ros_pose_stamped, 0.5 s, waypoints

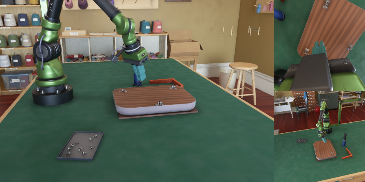R 372 -118 113, 30 22 -93, 59 -81 0, 5. Camera 200 -1078 375, 15 94 -32, 99 -16 -1
pose: {position: {x: 0.3724, y: -0.1182, z: 0.1130}, orientation: {x: -0.933, y: -0.307, z: -0.178, w: 0.059}}
gripper: {position: 0.0047}

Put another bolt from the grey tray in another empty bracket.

pose: {position: {x: 0.3288, y: -0.0679, z: 0.0892}, orientation: {x: -0.980, y: -0.196, z: 0.016, w: -0.003}}
